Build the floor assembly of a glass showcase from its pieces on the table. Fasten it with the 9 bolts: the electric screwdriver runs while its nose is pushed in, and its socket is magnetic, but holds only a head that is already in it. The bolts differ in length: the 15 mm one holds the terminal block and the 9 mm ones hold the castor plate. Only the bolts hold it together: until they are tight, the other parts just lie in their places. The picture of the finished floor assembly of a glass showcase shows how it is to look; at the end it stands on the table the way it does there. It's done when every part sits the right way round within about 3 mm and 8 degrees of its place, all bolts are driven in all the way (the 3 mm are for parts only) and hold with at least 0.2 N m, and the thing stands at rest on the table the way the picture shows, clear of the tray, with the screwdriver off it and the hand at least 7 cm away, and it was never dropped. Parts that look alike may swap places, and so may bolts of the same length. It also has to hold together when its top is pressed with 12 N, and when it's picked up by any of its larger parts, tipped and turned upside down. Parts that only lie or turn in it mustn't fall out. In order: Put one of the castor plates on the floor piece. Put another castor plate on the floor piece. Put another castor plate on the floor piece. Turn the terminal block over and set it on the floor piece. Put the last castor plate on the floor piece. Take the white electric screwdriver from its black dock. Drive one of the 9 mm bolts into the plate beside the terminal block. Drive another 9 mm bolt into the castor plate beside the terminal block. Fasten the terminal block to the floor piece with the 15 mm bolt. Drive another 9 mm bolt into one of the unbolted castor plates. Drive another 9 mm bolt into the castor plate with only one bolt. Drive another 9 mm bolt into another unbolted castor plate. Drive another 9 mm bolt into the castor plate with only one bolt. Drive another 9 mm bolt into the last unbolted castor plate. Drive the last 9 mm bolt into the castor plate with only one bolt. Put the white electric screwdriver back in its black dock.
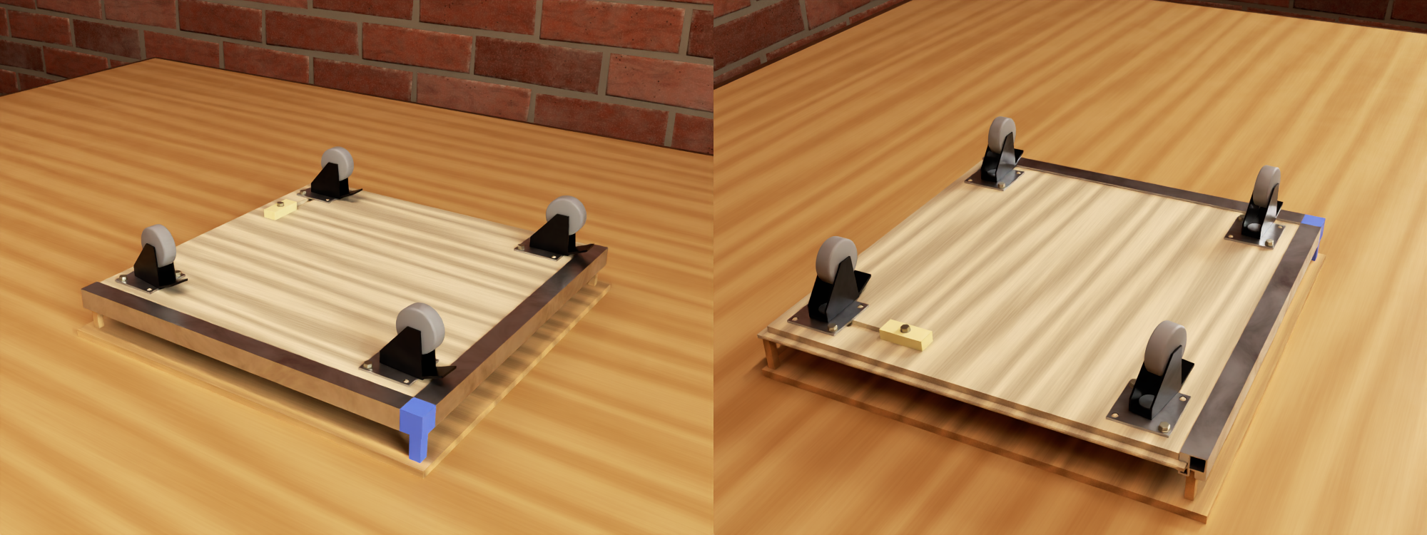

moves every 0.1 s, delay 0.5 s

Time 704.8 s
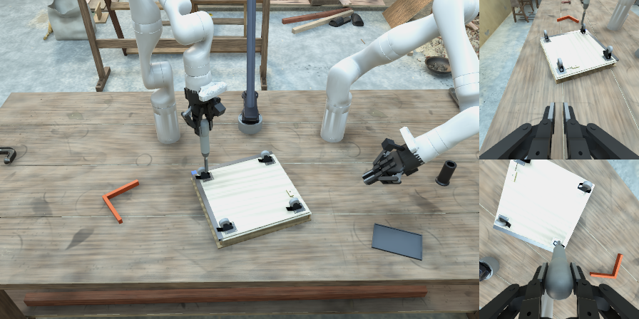C543 R472691489504600496429500430034e428583552 L595714460426567499498500600012e645609519

hold
hold
hold
hold
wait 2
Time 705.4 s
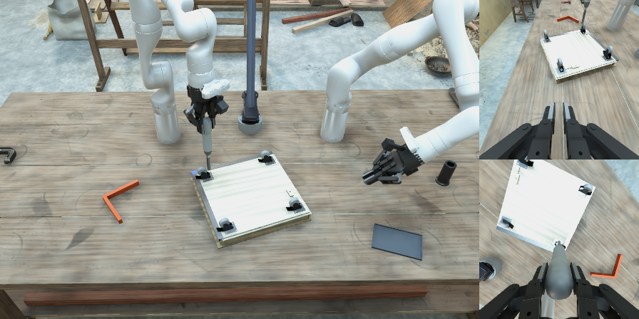C543 R473690489504600497428500430034e428583552 L595714460426567499498500600012e645609519

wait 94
R501499500500500499500 L499499500
R504497499500500497500 L495496501501501499500
R509494497500501495500 L488491503501503499500
R518491494501501491500 L476484504502505498500
R527489491501501486500 L465479505504506497540
R533489489501501482500 L456474506504508496540
R536490488501502481500 L454473507505509495540
R537492487501502480500 L452473507505509495535
R537495487501502480500 L451476507505510495500
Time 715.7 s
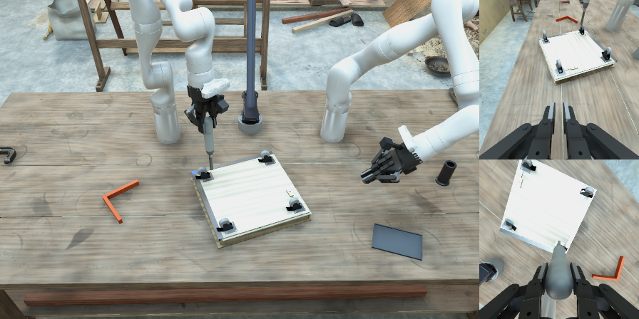C543 R475689489508600497428503430034e428583552 L593712460426567501500499600012e644608519

R535499488501502481500 L451479506505510496500
R531502490501501483500 L450481507506510496500
R524502492501501486500 L451485508506509496500
R515501494501501491500 L450487508505509496500
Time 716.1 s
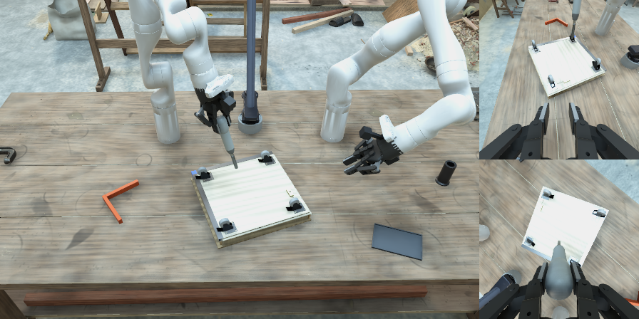C543 R488685484530595497430520432034e428583551 L576702463430571512510493599042e632602518

R508501497500500495500 L451490507505509497500
R502500500500500498500 L452492506505509497500
L457498508505508497500
L463502509504507498500
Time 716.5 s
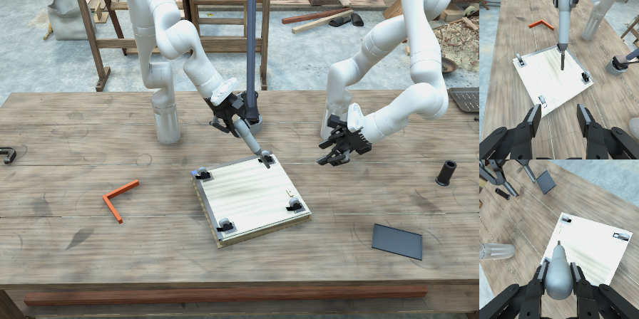C543 R503685479553585498436539434034e428584545 L556693466438574527523484596055e619599514

L473508509502504499500
R501499500500500499500 L481511509501502499500
L489511508
L494508505
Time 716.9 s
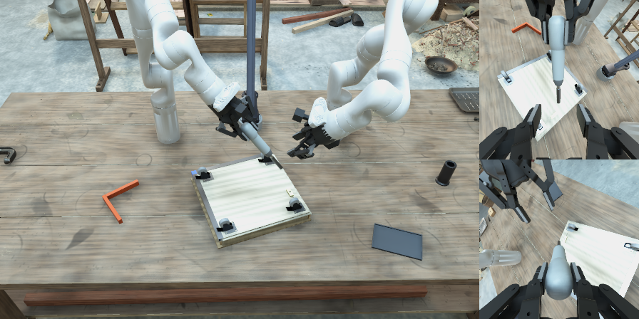C543 R507685477560580498439544434034e427584542 L536688469447575540534476591055e608602505

L498504502
hold
hold
hold
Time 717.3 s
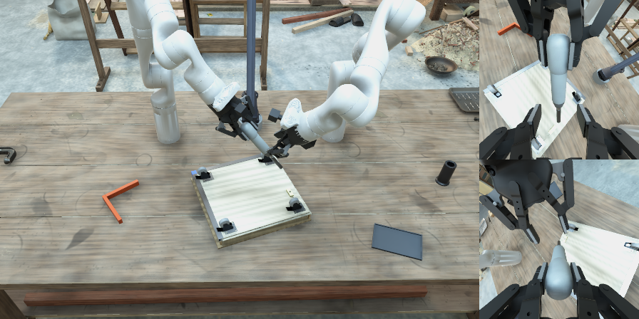C543 R507685478560580497439544434034e427584542 L524691473452574546539471587055e600605499

hold
hold
hold
hold
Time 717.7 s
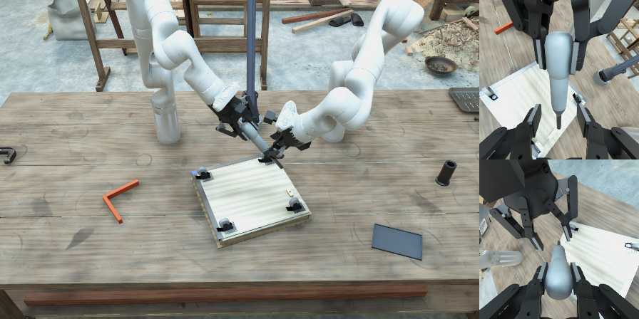C543 R507685478561580497439544434034e427584542 L522693474452574547539471587055e599605499

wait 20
L499500501
L498502502
L496505503
L495508505
L494510506
L493511507
L494510506
L495508505
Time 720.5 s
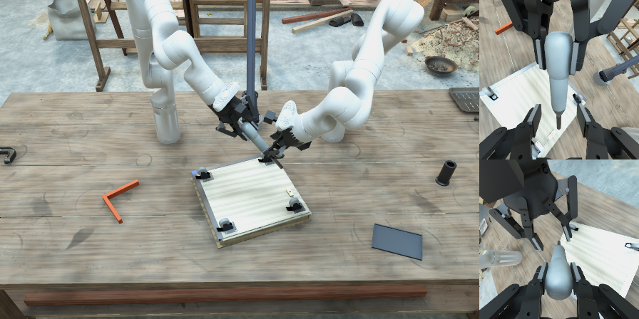C543 R507685478561580497439544434034e427584542 L522693475452574546539471587055e599605499

L497505502
L498504503
hold
hold
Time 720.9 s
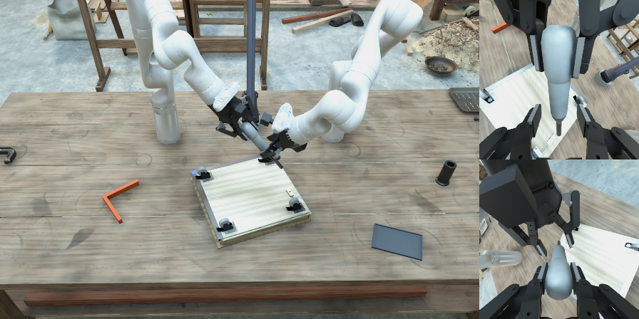C543 R507685478561580497439544434034e427584542 L519697477452574546539471587055e598606498

hold
L500499499500500500460
L500500500500500500460
L500500500500500500460e497499501
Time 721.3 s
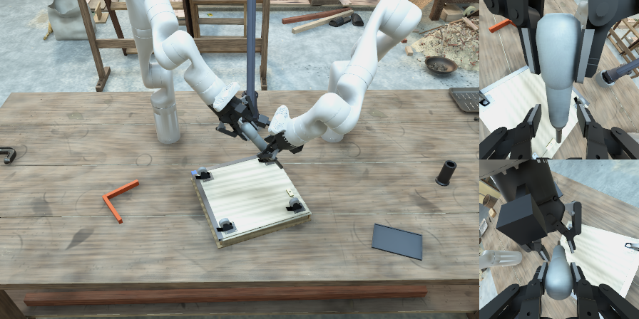C543 R507685478561580497439544434034e427584542 L518700479452574547539471587055e598606498

L500500500500500500460
L500500500500500500490
R499500500 L500500500500500500490
L500500500500500500490
